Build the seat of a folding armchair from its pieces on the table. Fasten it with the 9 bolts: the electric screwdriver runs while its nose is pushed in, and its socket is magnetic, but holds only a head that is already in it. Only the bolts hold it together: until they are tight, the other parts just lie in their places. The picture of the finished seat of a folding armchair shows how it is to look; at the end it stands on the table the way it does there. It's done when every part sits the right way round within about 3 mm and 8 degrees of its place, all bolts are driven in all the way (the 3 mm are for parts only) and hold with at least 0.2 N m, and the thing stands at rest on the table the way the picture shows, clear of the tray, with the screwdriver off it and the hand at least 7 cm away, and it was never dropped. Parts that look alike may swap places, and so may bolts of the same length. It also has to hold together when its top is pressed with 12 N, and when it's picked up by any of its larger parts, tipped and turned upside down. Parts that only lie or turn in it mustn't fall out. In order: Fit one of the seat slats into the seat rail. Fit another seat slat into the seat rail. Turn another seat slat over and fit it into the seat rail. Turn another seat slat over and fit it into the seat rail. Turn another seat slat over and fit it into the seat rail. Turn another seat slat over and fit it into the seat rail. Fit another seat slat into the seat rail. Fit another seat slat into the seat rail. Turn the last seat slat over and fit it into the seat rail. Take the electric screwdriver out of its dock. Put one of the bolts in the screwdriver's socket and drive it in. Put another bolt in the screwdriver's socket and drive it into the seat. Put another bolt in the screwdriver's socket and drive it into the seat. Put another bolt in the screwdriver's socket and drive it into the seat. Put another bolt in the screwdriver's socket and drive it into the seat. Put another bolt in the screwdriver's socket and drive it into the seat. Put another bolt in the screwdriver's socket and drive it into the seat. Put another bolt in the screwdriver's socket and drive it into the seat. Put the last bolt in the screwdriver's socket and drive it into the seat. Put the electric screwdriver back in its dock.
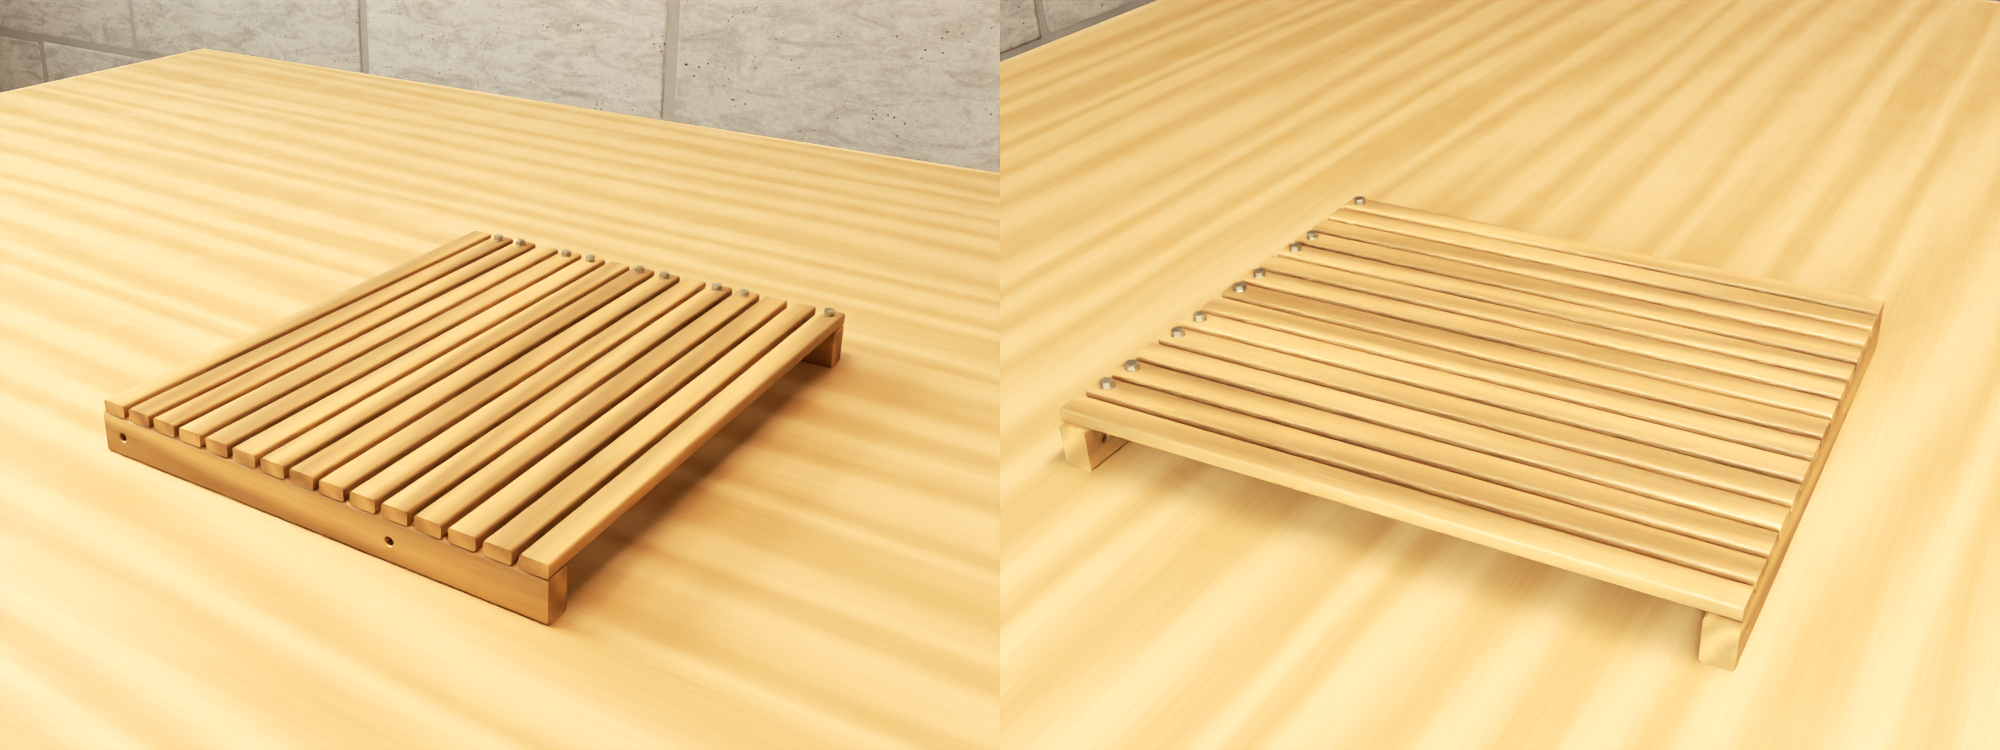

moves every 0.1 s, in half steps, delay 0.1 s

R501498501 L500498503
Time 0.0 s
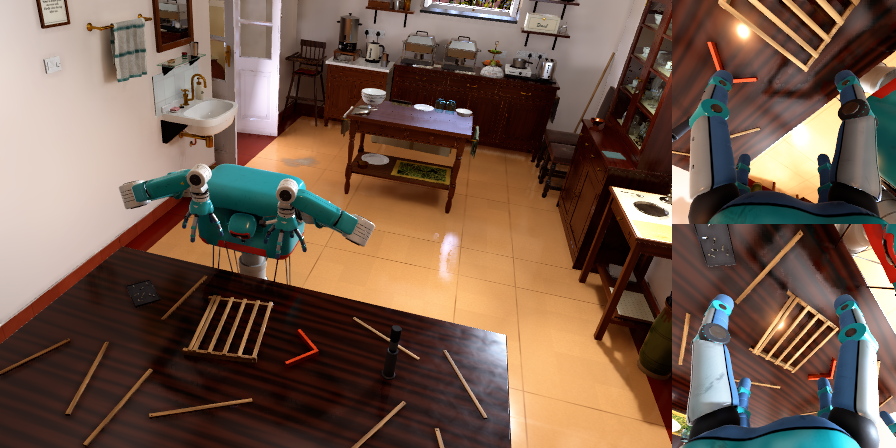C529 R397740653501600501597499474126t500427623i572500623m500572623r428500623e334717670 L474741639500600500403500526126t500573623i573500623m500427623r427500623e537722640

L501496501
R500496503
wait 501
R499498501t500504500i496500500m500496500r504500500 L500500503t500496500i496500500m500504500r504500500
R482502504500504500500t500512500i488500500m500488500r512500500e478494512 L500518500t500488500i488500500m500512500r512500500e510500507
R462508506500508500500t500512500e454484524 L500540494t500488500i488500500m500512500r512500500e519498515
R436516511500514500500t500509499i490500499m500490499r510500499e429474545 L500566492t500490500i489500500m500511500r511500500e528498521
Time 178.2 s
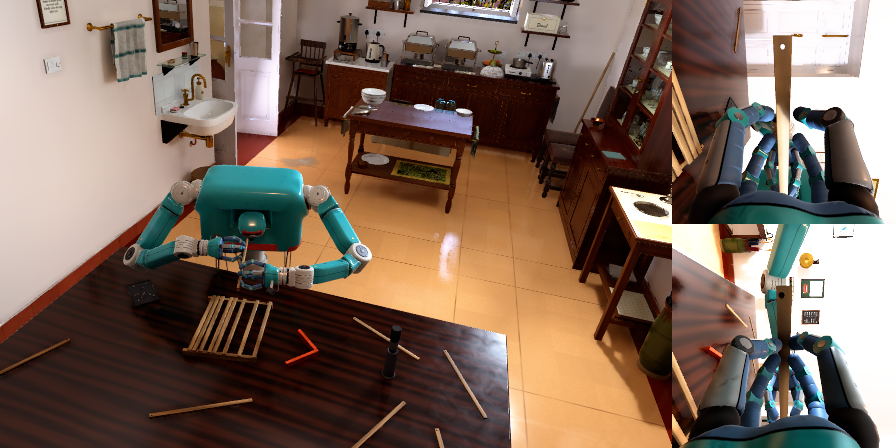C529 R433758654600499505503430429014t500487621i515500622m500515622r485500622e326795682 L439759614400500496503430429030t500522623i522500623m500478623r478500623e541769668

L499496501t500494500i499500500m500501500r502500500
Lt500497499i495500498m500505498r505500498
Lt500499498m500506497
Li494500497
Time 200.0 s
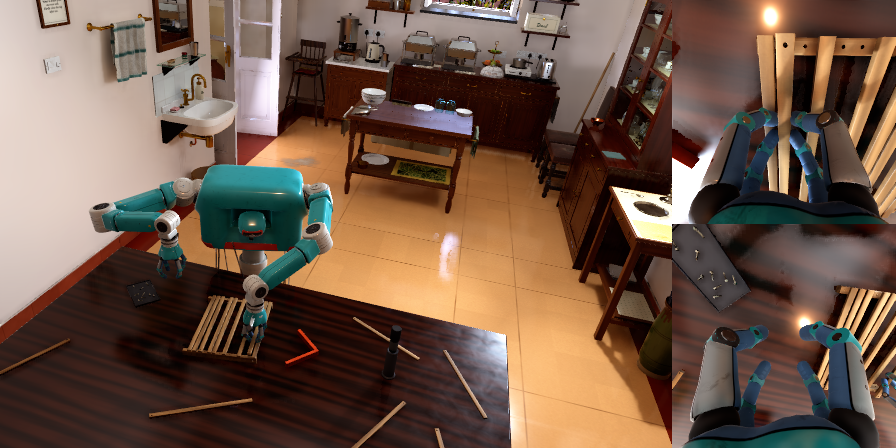C529 R370784645501600501574499433050t500468623i531500623m500531623r469500623e303744671 L452816600499600494424496435019t500517622i515500622m500485622r484500622e502738649

hold
hold
L499496501t500503500i504500500m500494500r497500500
L499494501t500504501i505500501m500492501r495500501
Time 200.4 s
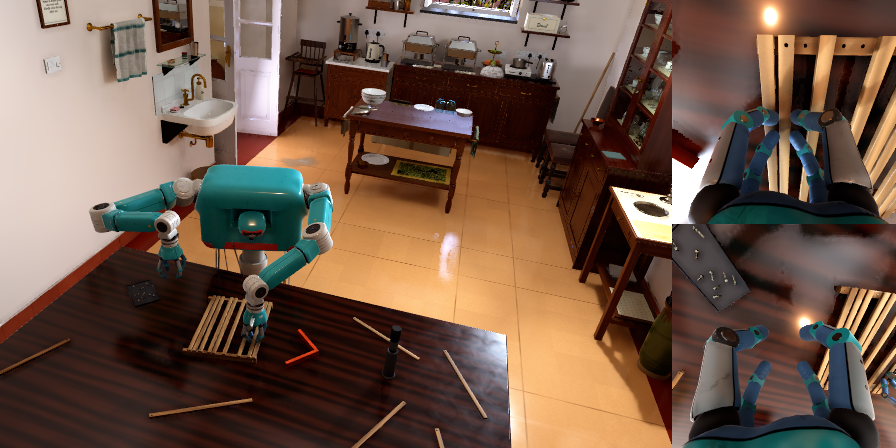C529 R369784645501600500574499433050t500468623i531500623m500531623r469500623e303744671 L452816600499600494424496435022t500519622i517500622m500484622r482500622e502738649

L500488500501500499500i505500501m500491502
L500472500507500499500t500502500m500495501
L499456501514500500500i503500500m500499500r498500500
L499452501516500499500t500501500m500501500
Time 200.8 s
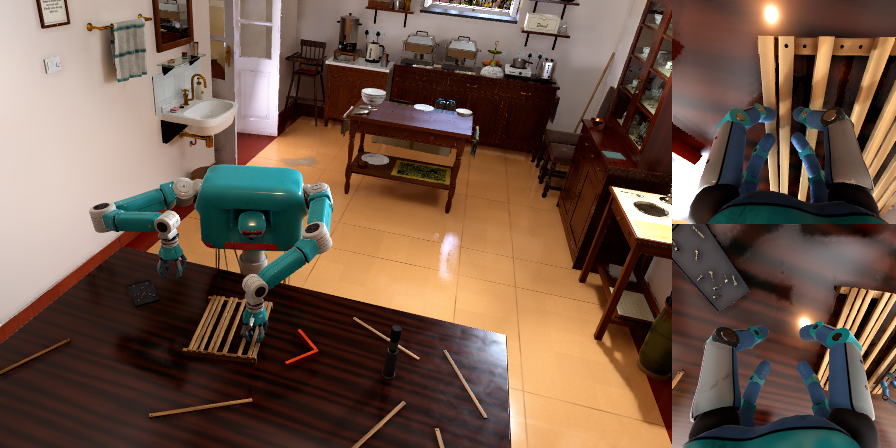C529 R370784645501600501574499433050t500468623i531500623m500531623r469500623e303744671 L452814600500600497424498435034t500523623i522500623m500476623r478500623e501737649

L499460501513500499500r499500500
L499474501508500500500
hold
hold
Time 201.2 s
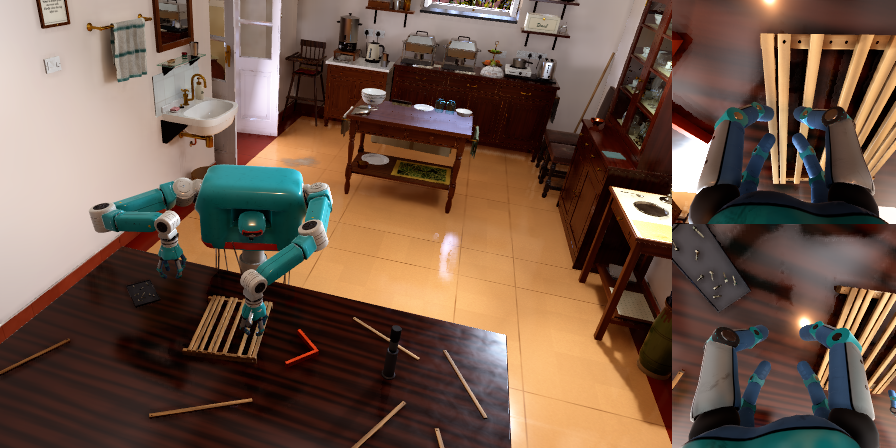C529 R369784645501600501574499433050t500468623i531500623m500531623r469500623e303744671 L451807600500600506424504435034t500524623i524500623m500476623r477500623e498736649

hold
hold
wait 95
L503496503500502500500t500505500i505500500m500495500r494500500
L520496509500512500500t500508500i508500500m500492500r491500500
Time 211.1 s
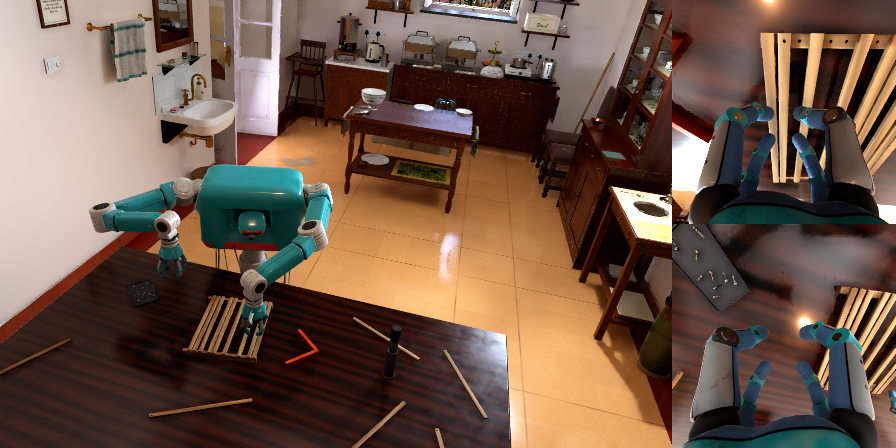C529 R369784645501600501574499433050t500468623i531500623m500531623r469500623e303744671 L452806600500600507424504435034t500524623i524500623m500476623r477500623e498736649

L542494518499526501500
L564492527497540503500
L581490536498552504500
L591490541500558503500
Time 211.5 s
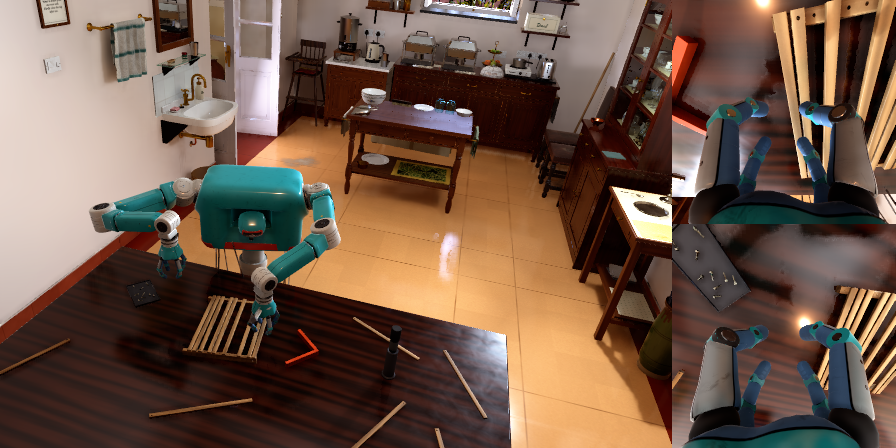C529 R370784645501600501574499433050t500468623i531500623m500531623r469500623e303744671 L462806604500600505411502454049t500531623i531500623m500469623r468500623e509733650

L594490541500560503500
L594490541500560503500
L594490541497560503500
L589488542497560503500e584480545
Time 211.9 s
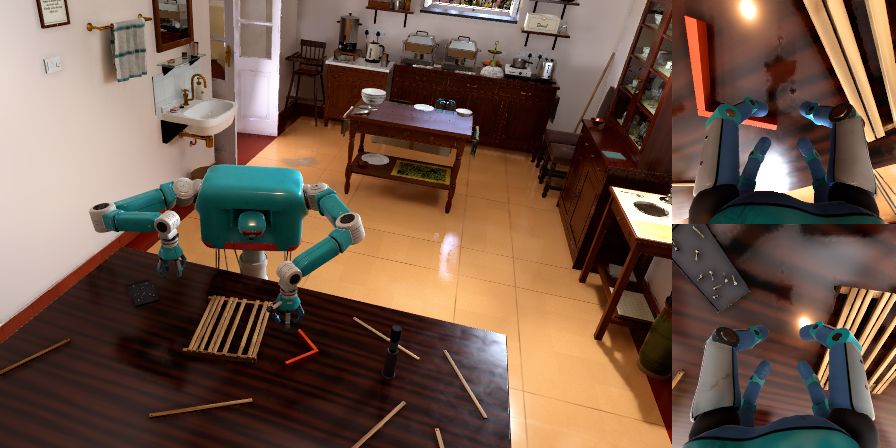C529 R369784645501600501574499433050t500468623i531500623m500531623r469500623e303744671 L483804613500600504400500498050t500532623i532500623m500469623r468500623e531729655

L587488542500560503500
L588488541501560501500
L591486538499560501500
L594488541499562501500
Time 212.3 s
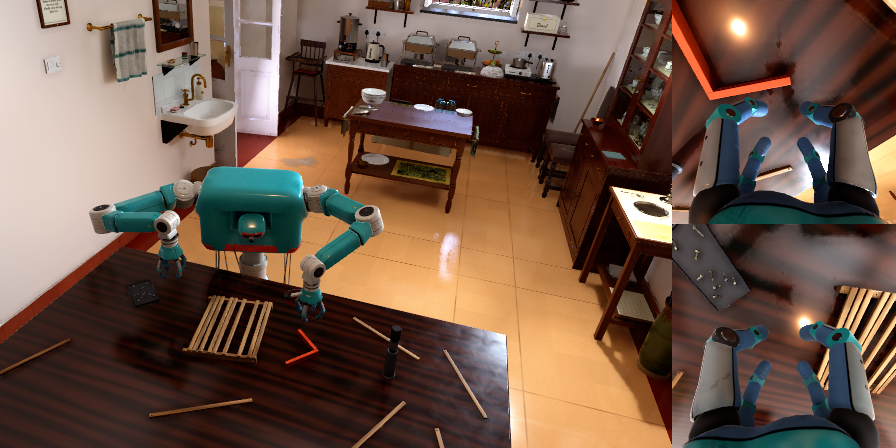C529 R370784645501600500574499433050t500468623i531500623m500531623r469500623e303745671 L502802621500600503409498542050t500532623i532500623m500469623r468500623e549726666

L592486539499562501500e562484565
L589488539499560501500
L589488539499560501500
L592490542500562500500
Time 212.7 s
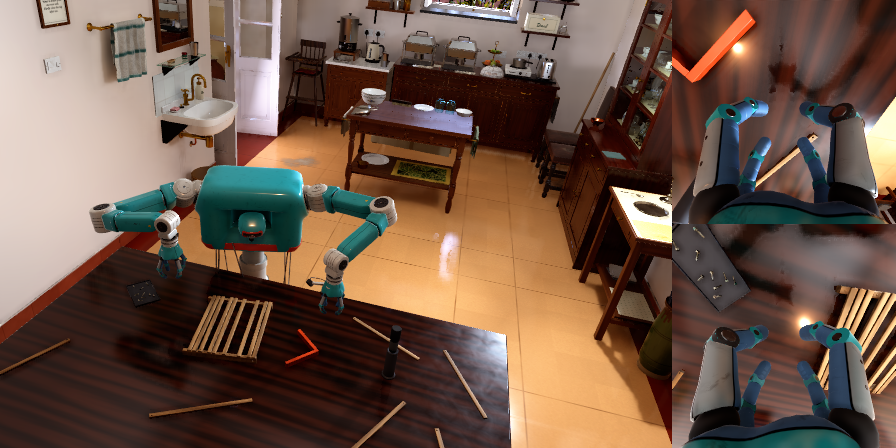C529 R369784645501600501574499433050t500468623i531500623m500531623r469500623e303745671 L519800629499600501433499574050t500532623i532500623m500469623r468500623e563723681

L592490542500562500500
L589492542499558501500
L582492538497554500500e526486566
L561492527499542499500
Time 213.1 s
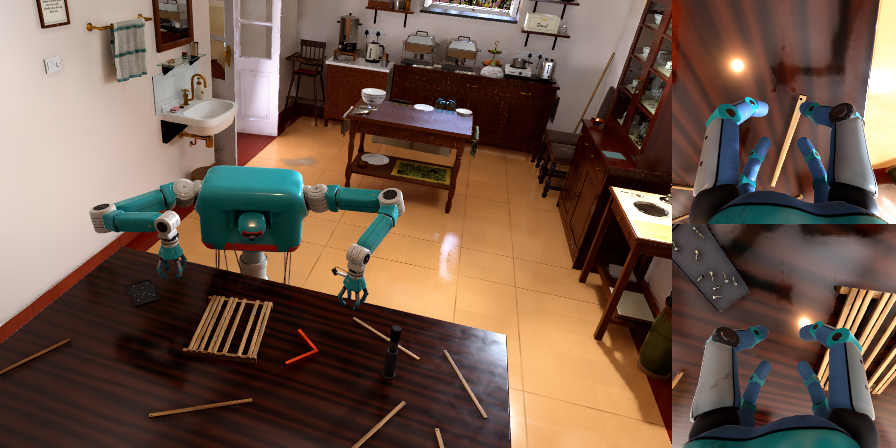C529 R370784646501600501574499433050t500468623i531500623m500531623r469500623e303745671 L542799639499600500476499597050t500532623i532500623m500469623r468500623e572721697

L539494518500528500500
L518496510500514500500
L506496503
hold
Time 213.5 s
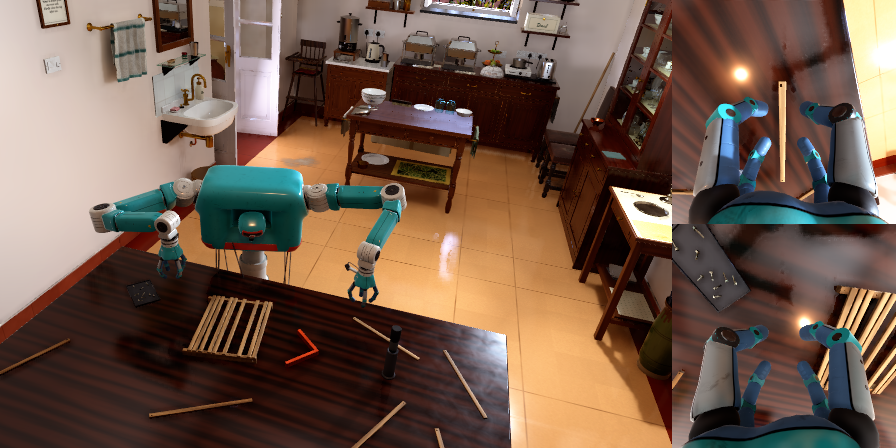C529 R370784646501600501574499433050t500468623i531500623m500531623r469500623e303745671 L549799642499600500494500600050t500532623i532500623m500469623r468500623e575719705

hold
hold
hold
hold
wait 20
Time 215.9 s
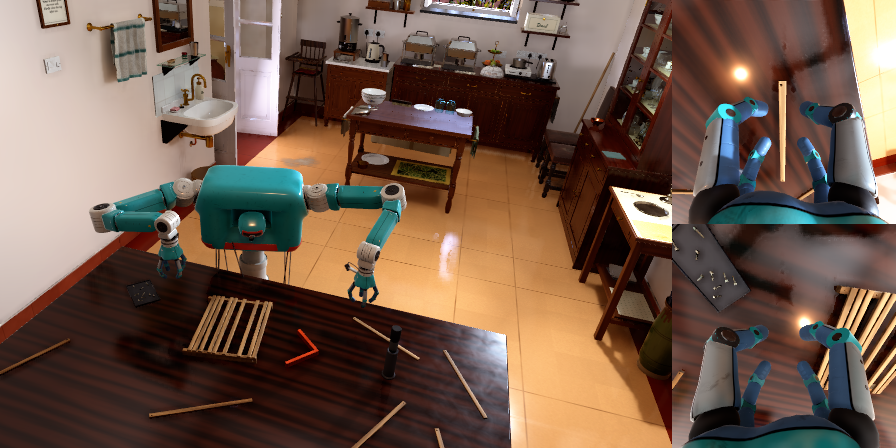C529 R370784646501600500574499433050t500468623i531500623m500531623r469500623e303745671 L549799642500600500494500600050t500532623i532500623m500469623r468500623e575719705

hold
hold
hold
hold
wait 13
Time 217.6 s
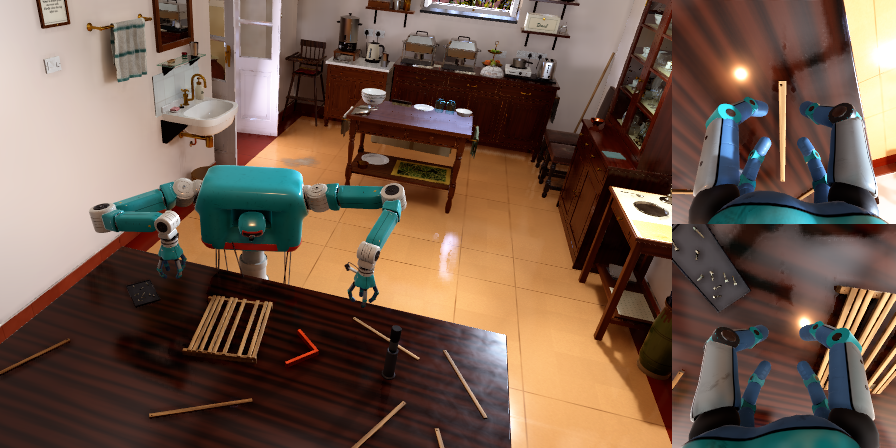C529 R370784646501600501574499433050t500468623i531500623m500531623r469500623e303745671 L549799642500600500494500600050t500532623i532500623m500469623r468500623e575719705

hold
hold
hold
hold
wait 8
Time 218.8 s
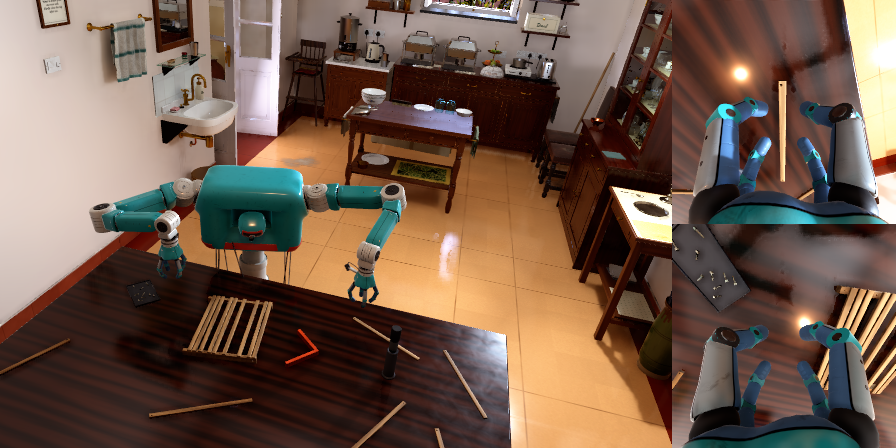C529 R370784646501600500574499433050t500468623i531500623m500531623r469500623e303745671 L549799642500600500494500600050t500532623i532500623m500469623r468500623e575719705

hold
hold
hold
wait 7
L503504500
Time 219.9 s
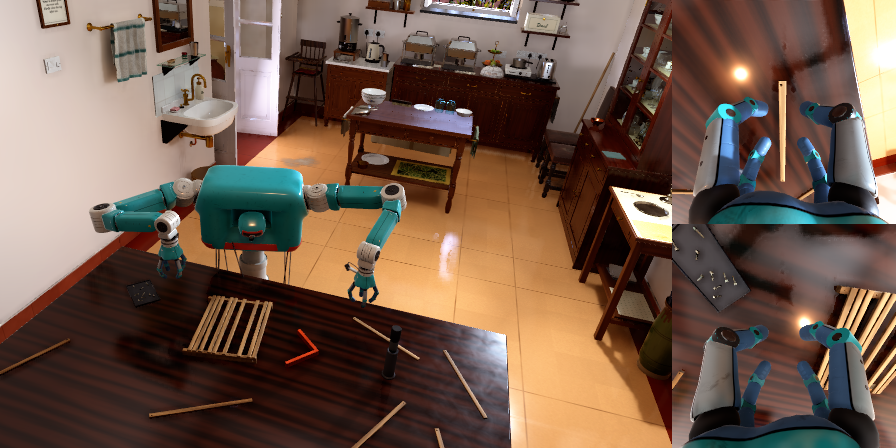C529 R370784646501600501574499433050t500468623i531500623m500531623r469500623e303745671 L549799642500600500494500600050t500532623i532500623m500469623r468500623e575719705

L509518495
L516538485
L525558477
L528564474
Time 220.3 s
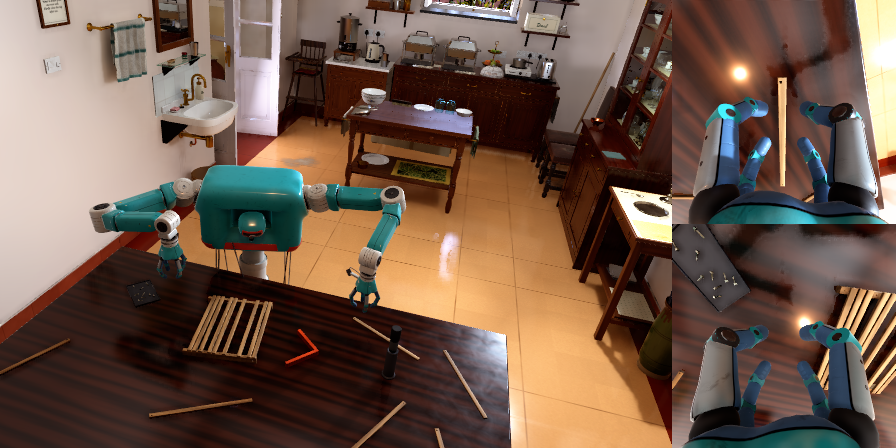C529 R369784646501600500574499433050t500468623i531500623m500531623r469500623e303745671 L551805639500600500494500600050t500532623i532500623m500469623r468500623e575721703

L522560477500502500500
L513548485
L507536493
L503528497
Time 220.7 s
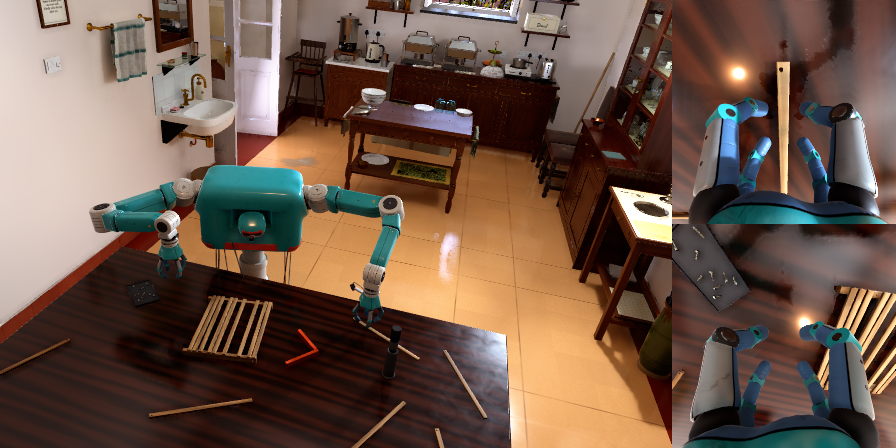C529 R370784646501600501574499433050t500468623i531500623m500531623r469500623e303745671 L556818635499600501495499600050t500532623i532500623m500469623r468500623e573728696

L501524499
L500518500
hold
hold
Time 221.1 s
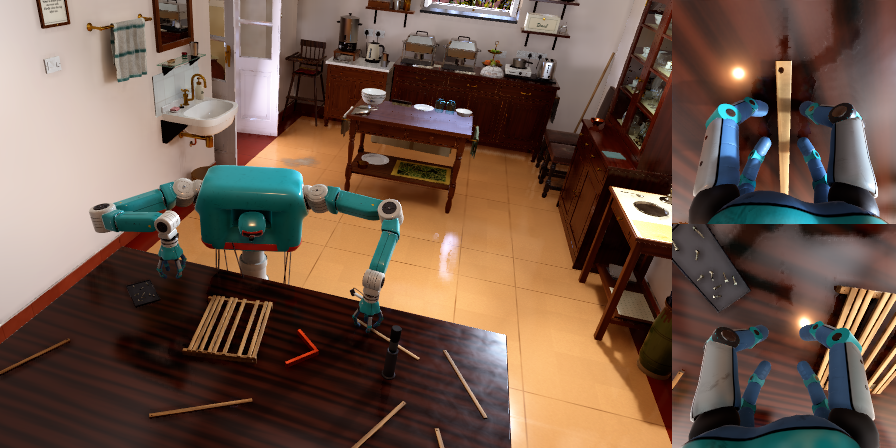C529 R370784646501600501574499433050t500468623i531500623m500531623r469500623e303745671 L556823634500600500495500600050t500532623i532500623m500469623r468500623e572731694

hold
hold
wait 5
L501498501
Lt500497500i497500500m500503500r503500500
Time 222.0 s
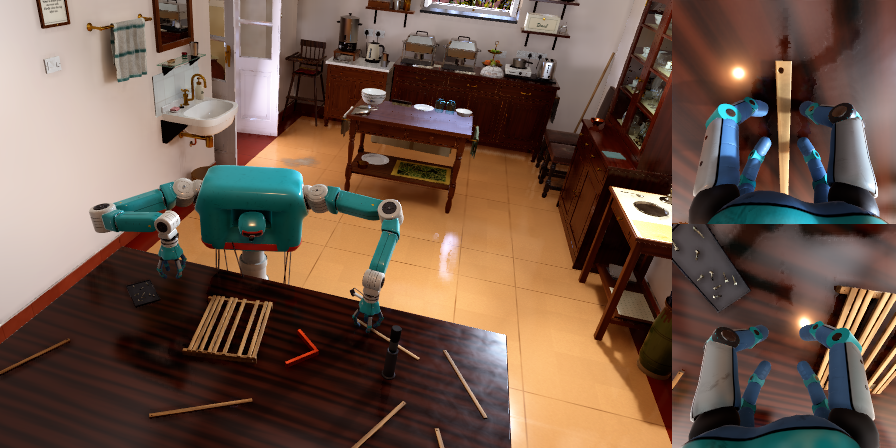C529 R370784646501600501574499433050t500468623i531500623m500531623r469500623e303745671 L556823634500600500495500600050t500532623i532500623m500469623r468500623e572731694

L499498501t500488500i489500500m500511500r511500500
Lt500488500i488500500m500512500r511500500
Lt500488500i488500500m500512500r512500500
Lt500495500r511500500
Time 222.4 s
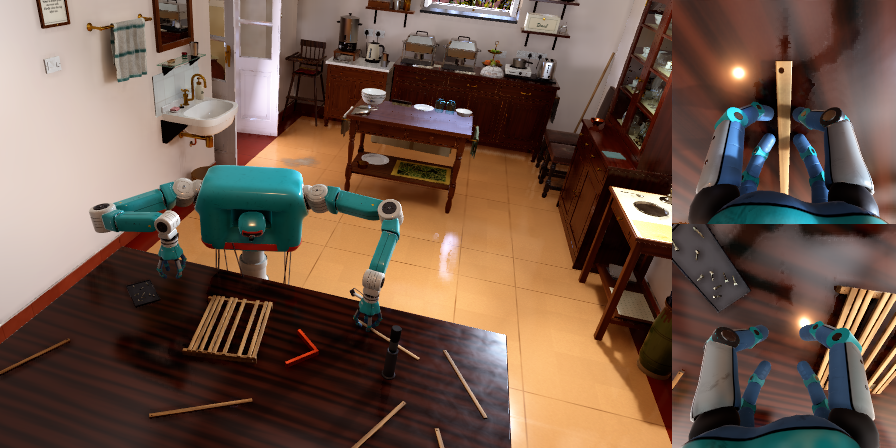C529 R369784646501600500574499433050t500468623i531500623m500531623r469500623e303745671 L556823634500600500495500600030t500521623i522500623m500478623r477500623e572731694

Lt500495500i495500500m500505500r505500500
Lt500498500r503500500
Lt500494497i491500496m500509496r507500496
Lt500488493i483500490m500517490r516500491
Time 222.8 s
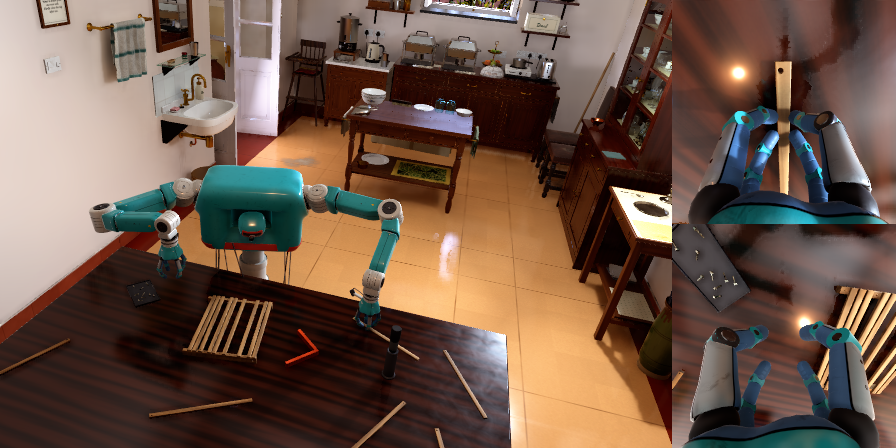C529 R369784646501600500574499433050t500468623i531500623m500531623r469500623e303745671 L556823634500600500495500600021t500516624i518500624m500482624r483500623e572731694

Lt500485491i479500487m500521487r520500488
Lt500488493i481500489m500519489
L501498501t500488493i480500488m500520488r520500488
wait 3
Le509532516
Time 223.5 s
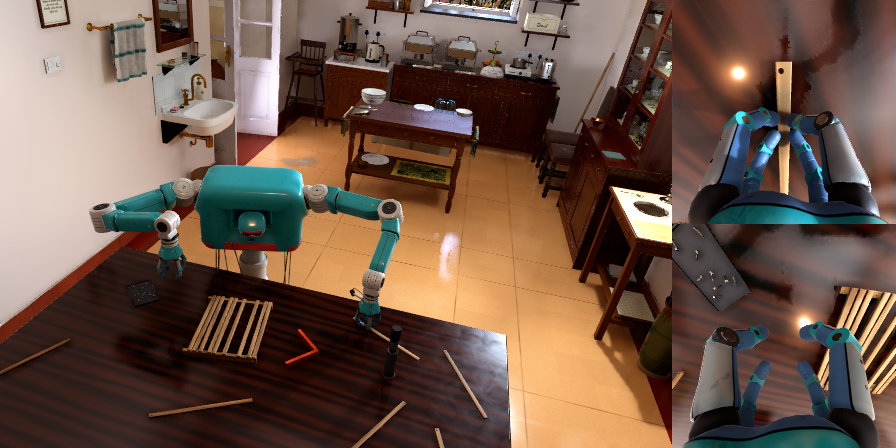C529 R369784646501600500574499433050t500468623i531500623m500531623r469500623e303745671 L556823634500600500495500600015t500513621i515500622m500485622r485500622e572731694

Re501500499
Le504512507
hold
hold
